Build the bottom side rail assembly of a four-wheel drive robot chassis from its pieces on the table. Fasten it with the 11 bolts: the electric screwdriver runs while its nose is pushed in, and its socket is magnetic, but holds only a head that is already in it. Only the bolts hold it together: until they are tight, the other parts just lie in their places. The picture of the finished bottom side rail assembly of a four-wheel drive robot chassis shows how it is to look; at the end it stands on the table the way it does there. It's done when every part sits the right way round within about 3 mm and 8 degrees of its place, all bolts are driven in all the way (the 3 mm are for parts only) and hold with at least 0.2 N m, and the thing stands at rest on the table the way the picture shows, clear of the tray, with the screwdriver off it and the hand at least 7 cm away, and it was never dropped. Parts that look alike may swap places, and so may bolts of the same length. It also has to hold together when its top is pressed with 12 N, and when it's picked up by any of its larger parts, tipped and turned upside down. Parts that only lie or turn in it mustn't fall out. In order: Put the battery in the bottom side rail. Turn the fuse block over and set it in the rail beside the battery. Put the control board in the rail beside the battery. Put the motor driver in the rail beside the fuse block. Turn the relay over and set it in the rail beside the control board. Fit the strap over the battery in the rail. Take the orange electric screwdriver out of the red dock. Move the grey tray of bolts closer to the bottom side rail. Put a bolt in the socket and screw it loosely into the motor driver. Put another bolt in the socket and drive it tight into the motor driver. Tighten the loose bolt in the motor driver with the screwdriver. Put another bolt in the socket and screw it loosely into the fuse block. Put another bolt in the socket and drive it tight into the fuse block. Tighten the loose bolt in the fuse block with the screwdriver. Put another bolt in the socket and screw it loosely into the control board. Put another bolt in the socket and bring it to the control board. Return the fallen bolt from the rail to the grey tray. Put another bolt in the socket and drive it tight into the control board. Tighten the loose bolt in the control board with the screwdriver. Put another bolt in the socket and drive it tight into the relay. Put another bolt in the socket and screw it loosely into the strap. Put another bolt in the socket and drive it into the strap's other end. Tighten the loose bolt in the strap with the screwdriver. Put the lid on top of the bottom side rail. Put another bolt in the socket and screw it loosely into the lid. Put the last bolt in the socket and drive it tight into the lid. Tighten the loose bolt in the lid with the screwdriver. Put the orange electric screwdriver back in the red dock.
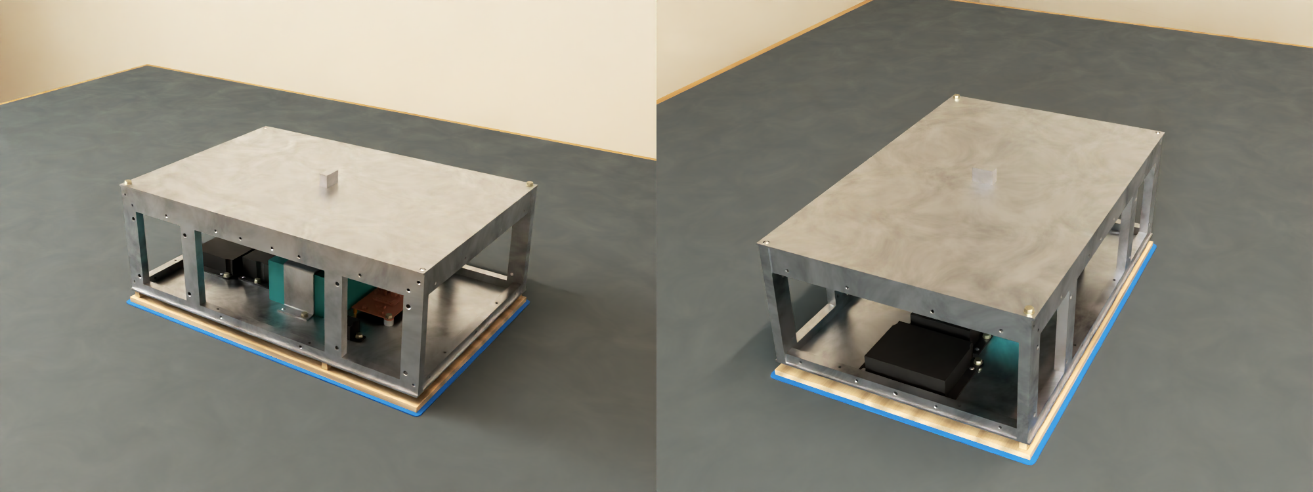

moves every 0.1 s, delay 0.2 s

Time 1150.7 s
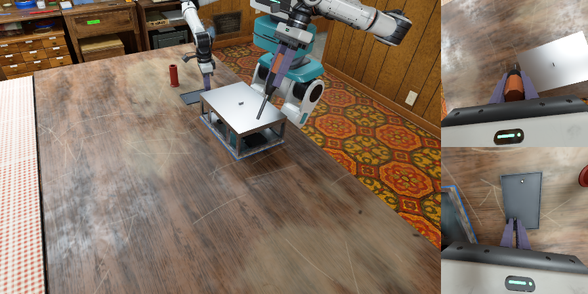C540 R483686570507600501476501597008e461601639 L539616469468591475466514593034e631581491

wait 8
R500501500500500500492
hold
hold
hold
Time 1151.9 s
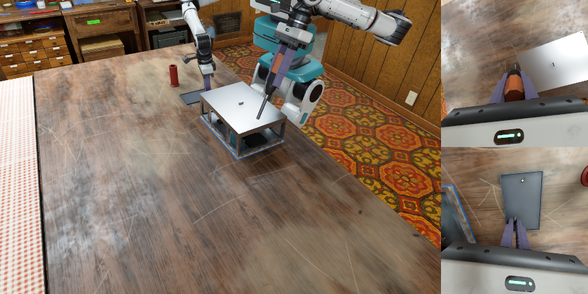C540 R483687570507600501476501597008e461602639 L539616470468591475466514593034e631581491

hold
hold
hold
hold
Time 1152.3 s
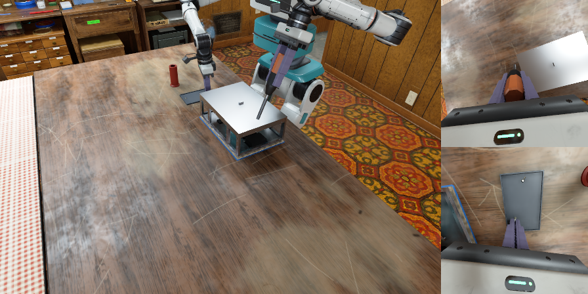C540 R483687569507600501476501597002e461602639 L539616470468591475466514593034e631581491

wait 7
R500499501 L498498503
R500494501 L495498507501501499500
R500486500e497490501 L488498515502503498500
R500479501499498499500 L481497522504504498500
R502478501496489496500 L476497531505504497500
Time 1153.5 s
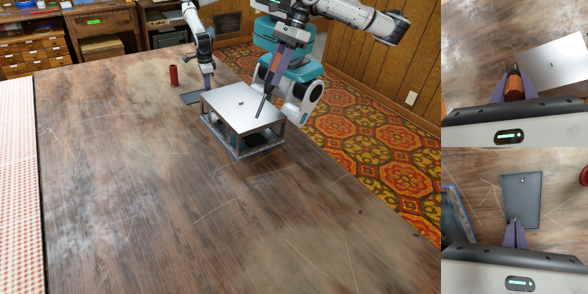C540 R483684569507600501476501597002e461600639 L536616473469592477468512594034e628581490

R504480500491478492500 L473496538506505496500
R506483499487470490500 L472497541506506496500
R507485499484467490500 L473497542506506497500
R508486498481467491500 L476496543506506497500
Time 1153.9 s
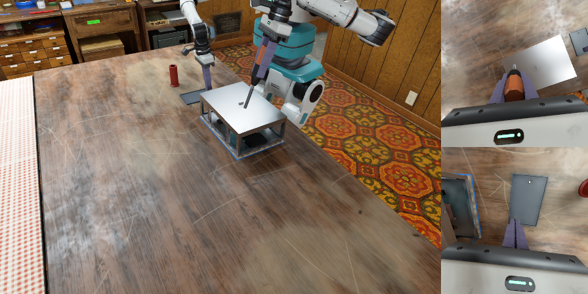C540 R484676570515599494455512589002e459597644 L526615486473595486475507597034e617580488

R507486498479467492500 L478495543506506497500
R507485499478467494500 L479495544506506497500e468493504
R507485499477468496500e501507524 L479496544507506498500
R507484499475470497500 L480495545507506498500
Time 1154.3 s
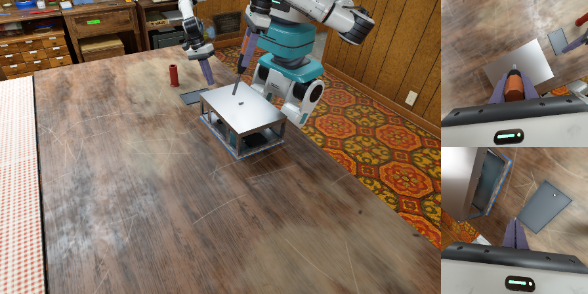C540 R488669569536590477420543543002e458601658 L515614507477597498485498599034e597577489

R507484499474471498500 L482494546507506498500
R506485499472471500500 L484496547506506497500
R505483498470473501500 L484495547506505498500
R506483499470475502500 L486495548506505498500
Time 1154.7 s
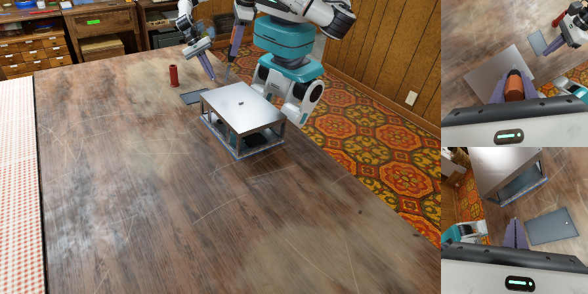C540 R491662568552578464415550486002e459604668 L507612527482598510493489599034e583575492

R506483500469476503500 L488495548506505498500
R505485500470479503500 L491495544506505498500
R504487500473483503500 L493495538505504499500
R504490500479488503500 L496496528504503500500
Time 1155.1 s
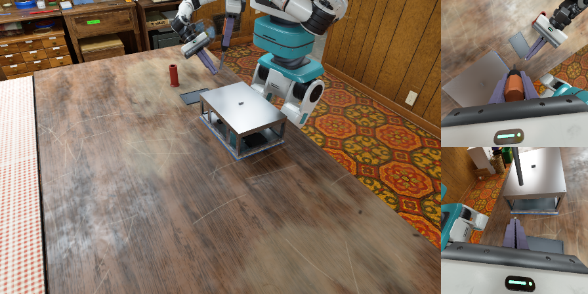C540 R493655568564560452427530439002e462610675 L501611547487597520500480598034e571574498

R503493500486492503500 L498498518503502500500
R501496500493496502500 L499499508
L499499502
hold
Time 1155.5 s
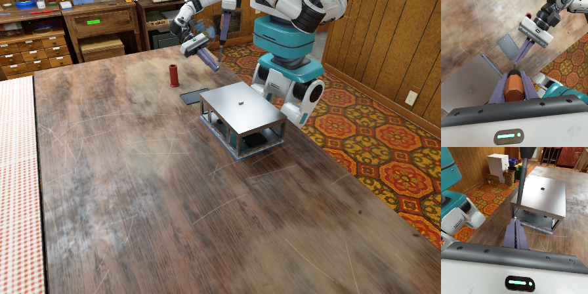C540 R494652568568552448435511425002e464613677 L500610556488596524503476597034e566574501

hold
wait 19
L501499500500501500500
L500501501500504501500
L499505503499508502500
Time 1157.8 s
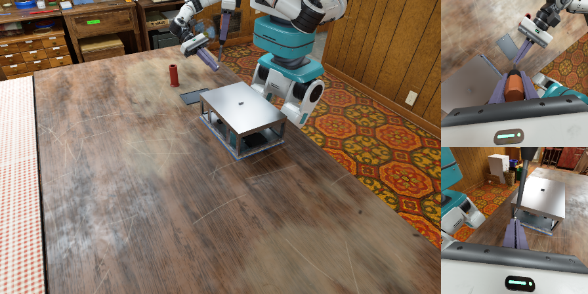C540 R494652568568552448435511425002e464613677 L500610556488596524504476597034e566574501

L498511505498513503500
L498513505498517504500
L498510504499514504500
L498506502499509503500
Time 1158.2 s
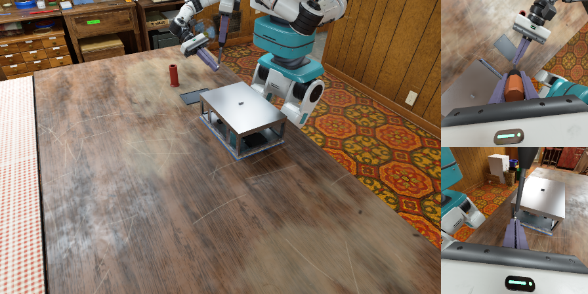C540 R494652568568552448435511425002e464613677 L499614558488596524519478596034e565576501

R500499500 L499502501
L500499500500501500500
hold
L500499500
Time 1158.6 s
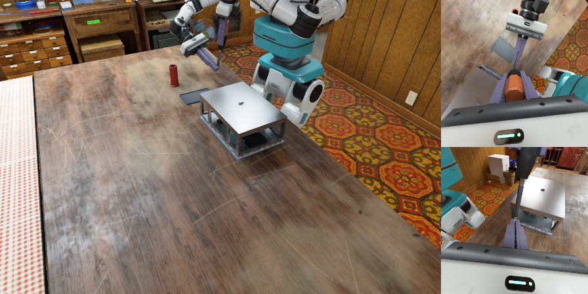C540 R494652568568552448435511425002e464613677 L499616558488596524531480593034e565578501

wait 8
L500500500
L500501500500497499500
L500502500501489497500
L500501500501494499500
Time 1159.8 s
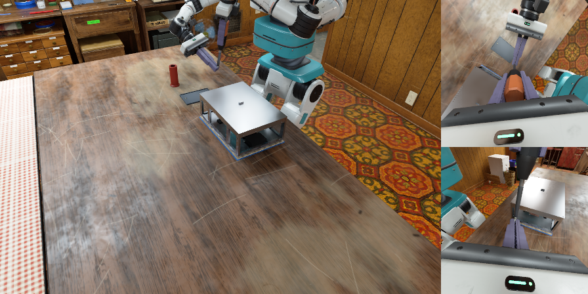C540 R494652568568552448435511425002e464613677 L499617558488596524529480594034e565578501

L501500500498515504500
L501499501498518505500
L501499502501493498500
L500499502502484496500
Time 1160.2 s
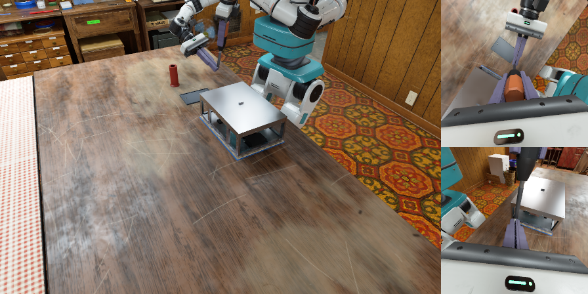C540 R494652568568552448435511425002e464613677 L499617558488596524536482591034e565579501

L500499501499507502500
L499499501498516504500
L499500500502493498500
L499500500503485496500
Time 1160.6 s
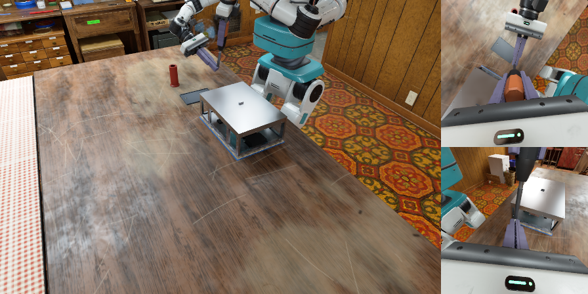C540 R494652568568552448435511425002e464613677 L499617559488596524536482592034e565579501

L501499500500508502500
L501499500498515504500
L501499500501491498500
L501499500505467491500
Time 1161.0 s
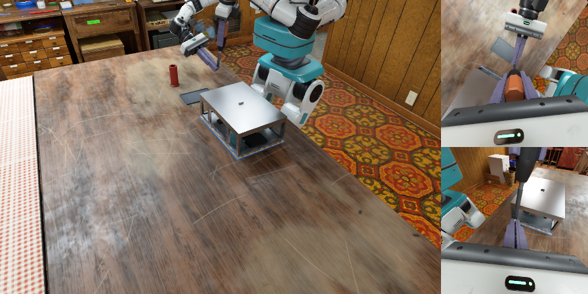C540 R494652568568552448435511425002e464613677 L498618559488596524536482591034e565579501

L501499500506457489500
L501499500505467491500
L500498500501491497500
L500498501499506501500
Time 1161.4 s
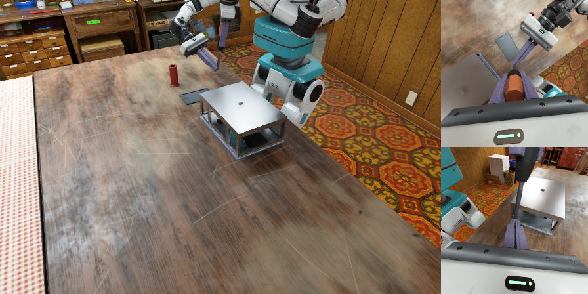C540 R494652568568552448435511425002e464613677 L499618559488596525486474595034e566578501

R500500500 L500499501499506501500
hold
hold
hold
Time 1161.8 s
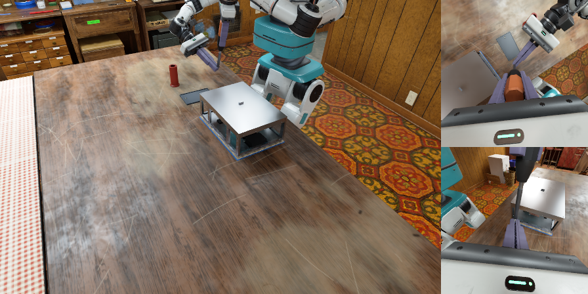C540 R494652568568552448435511425002e464613677 L499618559488596524491475596034e565578501

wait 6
R500500500499500500515
R500500500499500500508
R500500500500500500500
hold
hold
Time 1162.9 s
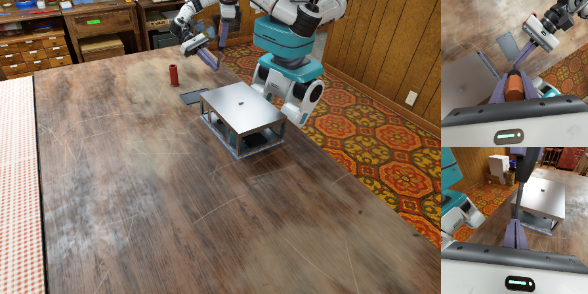C540 R494652568568551448435511425017e464613677 L499618559488596524492475596034e565578501

hold
hold
hold
hold
hold
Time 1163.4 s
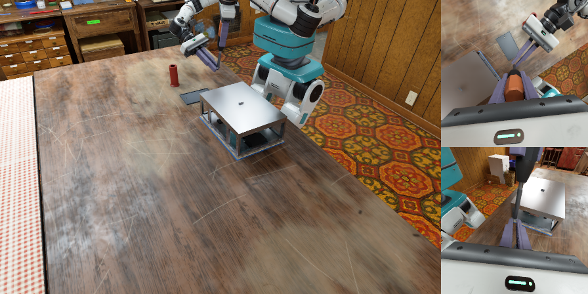C540 R494652568568551448435511425010e464613677 L499618559488596524492475596034e565578501

hold
hold
hold
hold
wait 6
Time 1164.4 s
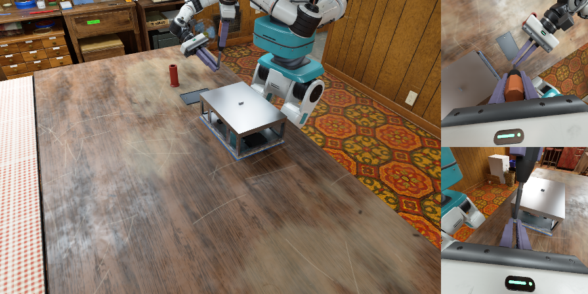C540 R494652568568551448435511425010e464613677 L499618559488596524492475596034e565578501

hold
hold
hold
hold
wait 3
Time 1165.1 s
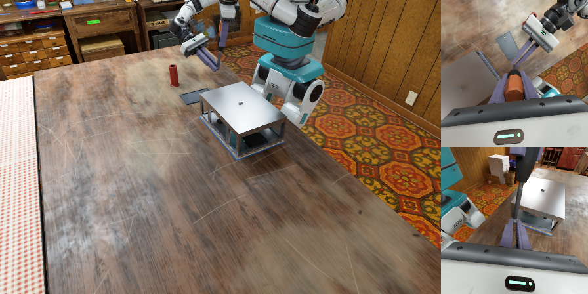C540 R494652568568551448435511425010e464613677 L499618559488596524492475596034e565578501

hold
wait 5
R499500501 L501496499
R498499502 L502491498
R494496504 L505488491
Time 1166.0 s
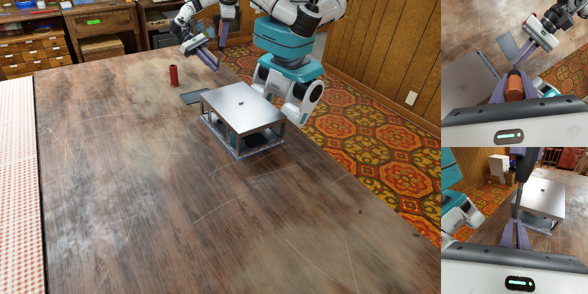C540 R494652568568551448435511425010e464613677 L499617559489596524492475596034e565578501

R491493507501501500500 L511490480499501500500
R487492510505504501500 L518494469497501499500
R483492512509507503500 L523498461496502499500
R478492513513511504500 L526500458496502498500
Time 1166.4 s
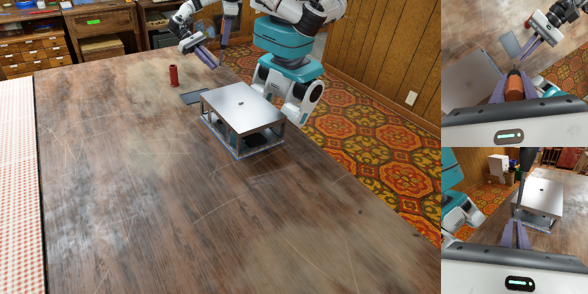C540 R490649571567553448433513427010e464611680 L503614551489597523492476597034e570576498

R474492515517514505500 L528501458496502498500
R470492517518517505500 L528501459496502498500e534496488
R468491517518519506500 L528501459496502498500e536492490
R469491517517519507500e498476507 L529499460496502498500
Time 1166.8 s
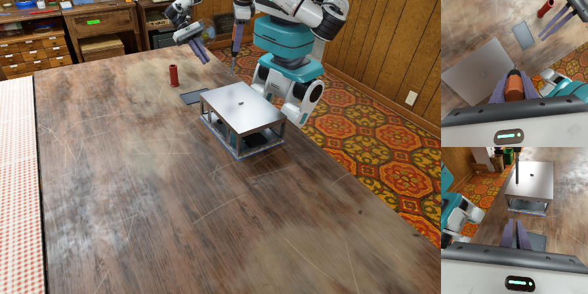C540 R479646577552569450418522447010e462602685 L515615532492598517495482598034e585576492

R469490517516520507500 L530499462496501498500
R468490518515522507500 L532500463496501498500e535495496
R468491518514523508500e499486503 L533500464496502498500
R467490518513523508503 L533498464496502498500
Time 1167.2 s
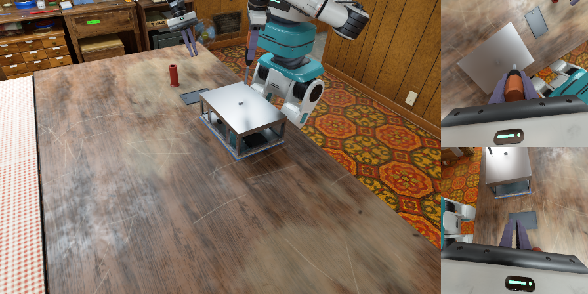C540 R467642584532584455406523475010e462594687 L526615517494599513496487599034e596575489

R467488517512523508503 L533499465496502498500
R468490518510523509503 L534500466496502497500
R469489518509523510503 L535499466496502497500
R472489517507521509496 L537499467496501498500
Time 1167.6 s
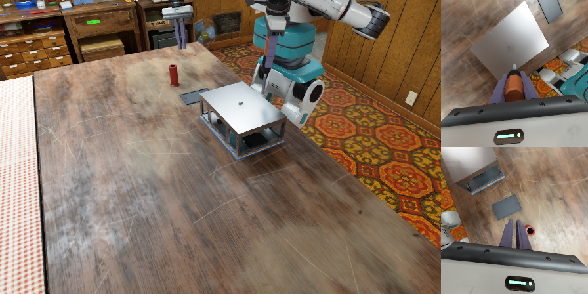C540 R451637592504594466402510517013e461588688 L542615500498600506500494600034e614575488

R475490514505518508500 L538499468496501498500
R479492511504515507500 L531505474496502498500
R484494509503512506505 L518515485
R488495507502509505514 L507518494
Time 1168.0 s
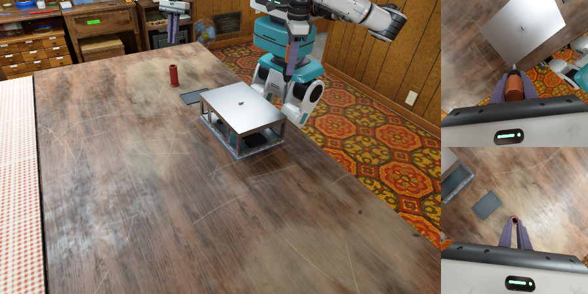C540 R440633599484596476410496544008e461585688 L558616486500600501502499600034e628577490

R493497505501506503500 L501514499
R496499503501503502500 L500507501
R498500501501501501487 L500502500
R500500500
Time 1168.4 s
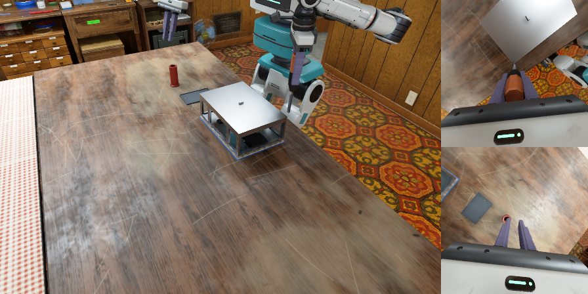C540 R436631601477595480416491553022e461584687 L560623485501600500503500600034e631580491

hold
hold
hold
hold
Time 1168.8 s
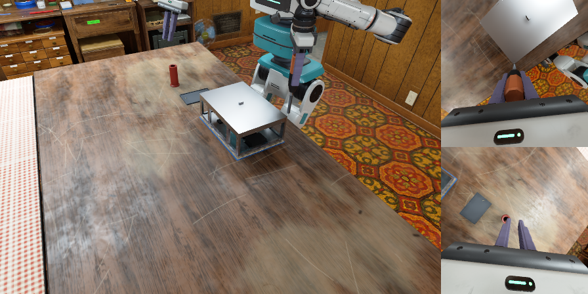C540 R436631601477595481416490553011e461584687 L560623485501600500502500600034e631580491

hold
hold
hold
hold
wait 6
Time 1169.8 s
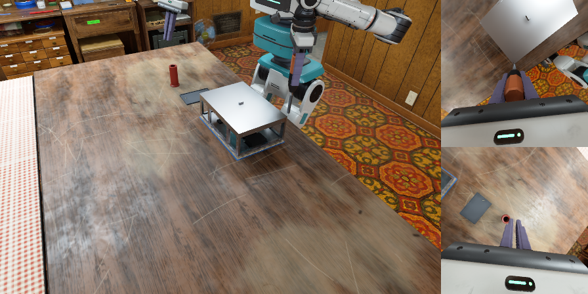C540 R436631601477595481416490553008e461584687 L560623485501600500502500600034e631580491

hold
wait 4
L498499500
L494500499
L493500498
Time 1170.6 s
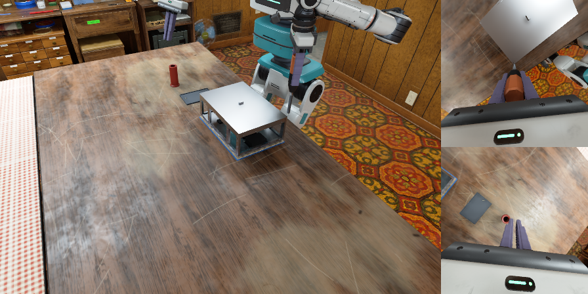C540 R436631601477595481416490553008e461584687 L560623485501600500502500600034e630580491

hold
L499500500
L500501500
L501501500
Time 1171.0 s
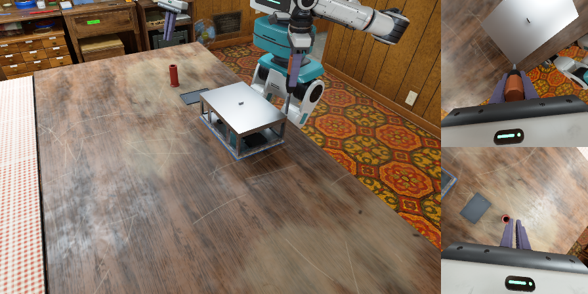C540 R436631601477595481416490553008e461584687 L557623484501600500502500600034e628580490

hold
L500499501
L499499500
hold
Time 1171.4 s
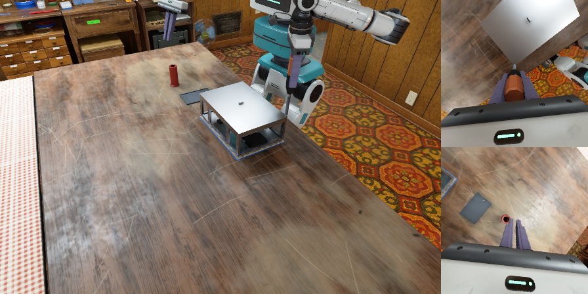C540 R436631601477595481416490553008e461584687 L558624484501600500502500600034e629580491

L500499499
L501499499
L502499500
hold
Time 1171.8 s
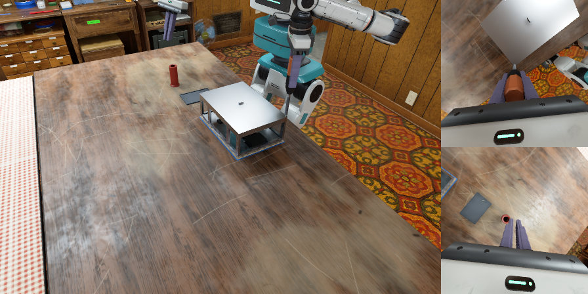C540 R436631601477595481416490553008e461584687 L557624484501600500502500600034e629580491

L501499501
L500500501
hold
L499501500e500497500
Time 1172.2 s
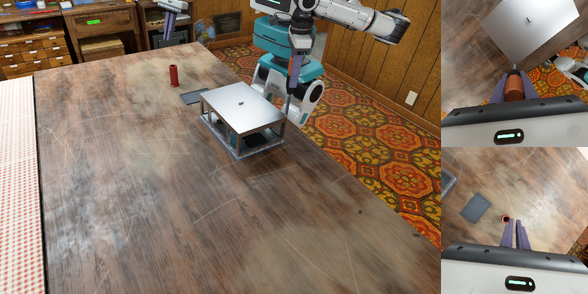C540 R436631601477595481416490553008e461584687 L558624484500600500502500600034e629580491

hold
L500500500
hold
hold
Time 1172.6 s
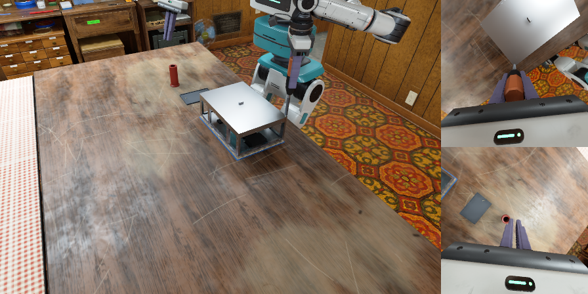C540 R436631601477595481416490553008e461584687 L558625484501600500502500600034e629579491

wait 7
L500500500
L500502500
L500503500
L500505500
L500505500
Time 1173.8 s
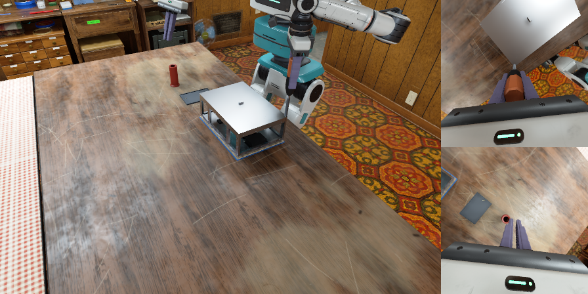C540 R436631601477595481416490553008e461584687 L557625484501600500502500600034e629579491

hold
hold
hold
hold
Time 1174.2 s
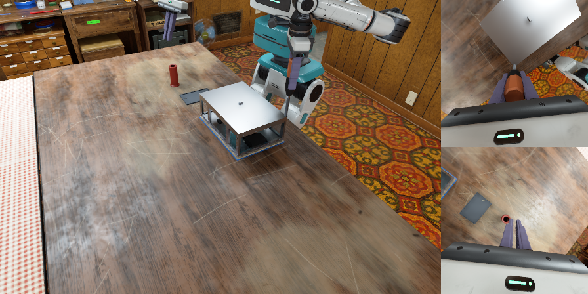C540 R436631601477595481416490553008e461584687 L557626484501600500502500600034e629580491

hold
hold
hold
hold
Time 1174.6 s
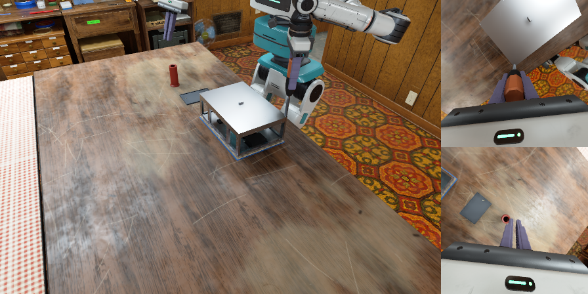C540 R436631601477595481416490553008e461584687 L557626484501600500502500600034e629580491

hold
hold
hold
hold
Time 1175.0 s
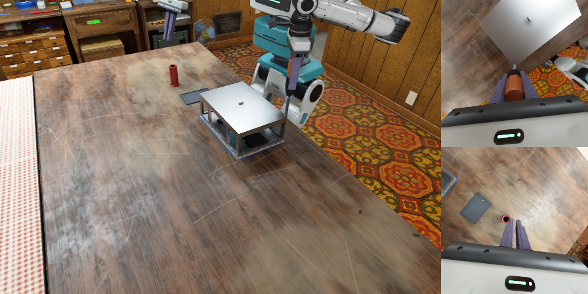C540 R436631601477595481416490553008e461584687 L557626484501600500502500600034e629580491

hold
hold
hold
hold
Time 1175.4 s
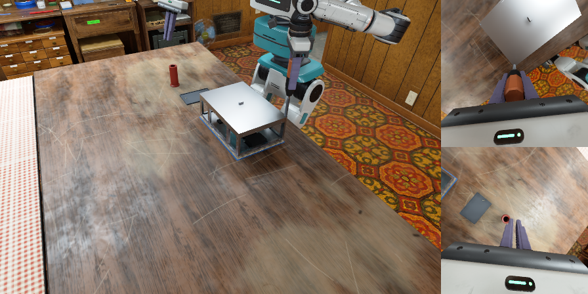C540 R436631601477595481416490553008e461584687 L557626484501600500502500600034e629580491

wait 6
L500500500
L500496500
L501492500
L501486500
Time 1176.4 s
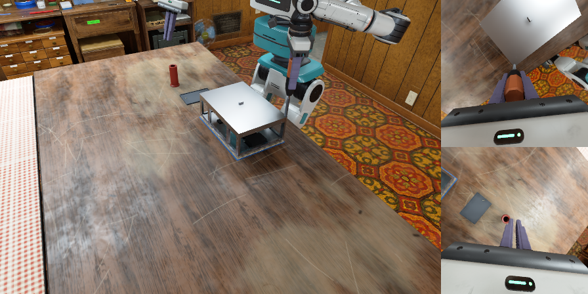C540 R436631601477595481416490553008e461584687 L557626484501600500502500600034e629580491

L501480501
L500478501
L500481500
L500486499
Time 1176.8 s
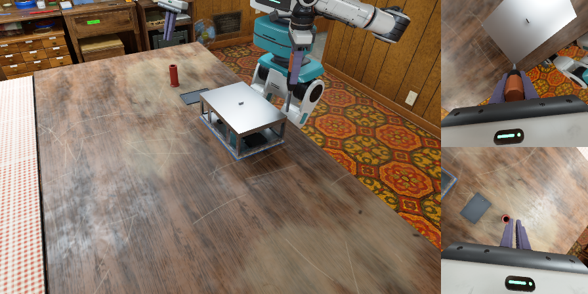C540 R436631601477595481416490553008e461584687 L558619484501600500502500600034e628578490

L500492500
hold
L500499500
hold
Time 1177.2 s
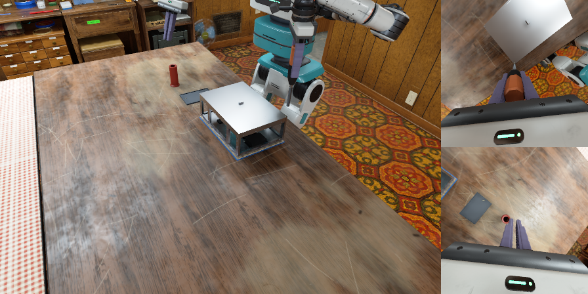C540 R436631601477595481416490553008e461584687 L558615484501600500502500600034e627577490

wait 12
R500501500500499500500
R501503498501497500500
R503506495502493500500
R506512490504487501500
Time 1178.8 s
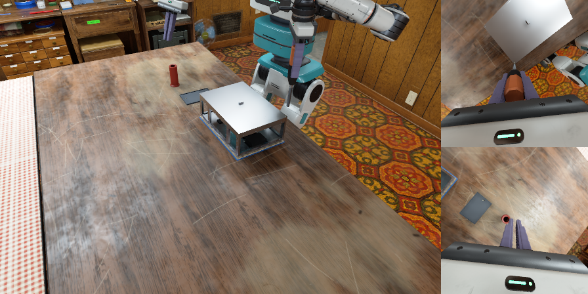C540 R436631601477595481415490552008e461584687 L558615484501600500502500600034e627577490

R509518486506481501500
R512522482508475501500
R513525479509471501500
R514527478509470501500
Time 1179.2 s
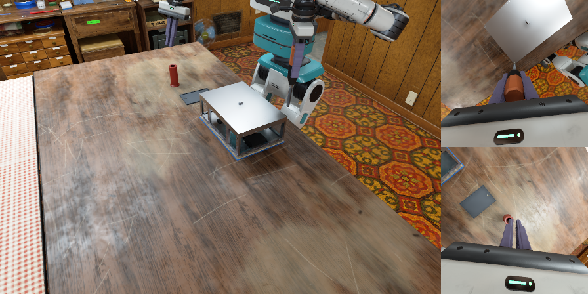C540 R440639595481597483404485525008e459586680 L558615484501600500502500600034e627577490

R514527478509469500500
R514527477508469500500e496505471
R515527477507469500500 Le501498501
R514526478507468499500
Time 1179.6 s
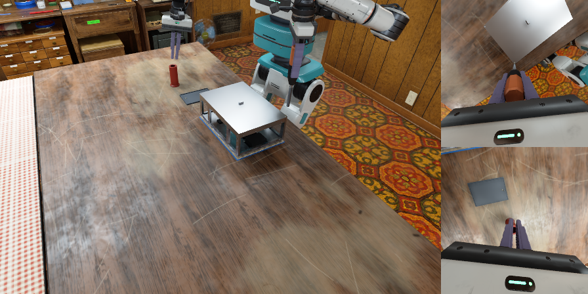C540 R445649586487598489403485483008e457589671 L558615484501600500502500600034e627577490

R514526478506468498500
R515528478506468498500
R515528477505468498500
R514527477504469498500
